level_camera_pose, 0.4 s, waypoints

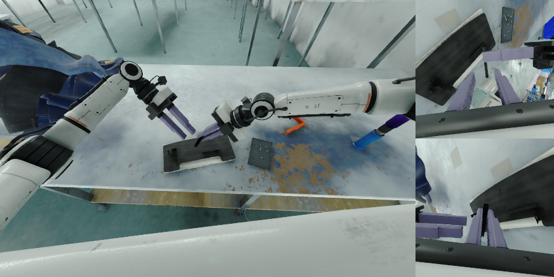R -22 447 335, -68 72 13, 63 67 -40, 10. L -77 411 323, 63 70 -34, 71 -70 -11, 44. Base. Head -6 54. Camera 554, 0 81 59, 100 0 0
R495612334432572513563567460010 L481603331563570466571430489044 B500500500 E500500

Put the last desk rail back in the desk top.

R493611333429570511563569465000
